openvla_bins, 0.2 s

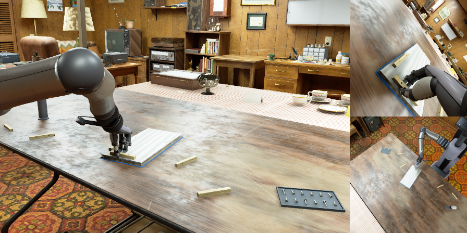R -177 116 1079, -1 96 28, 41 -25 88, 6, tips 13 29 105, 20 48 105, 6 48 105, -8 36 47. Base. Camera 438, 1 -96 -27

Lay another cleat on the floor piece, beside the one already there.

128 127 127 128 128 128 0 128 128 128 128 128 128 128 128 128 128 128 128 128 128 128
